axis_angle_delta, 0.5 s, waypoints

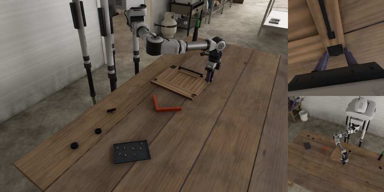R 787 20 27, 0 0 -100, 8 100 0, 50. Base. Camera 1027 -1084 672, -44 66 -60, 83 56 0

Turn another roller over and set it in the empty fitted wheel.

position: -0.1 -0.6 1.9
base: 0.0 0.1 0.0
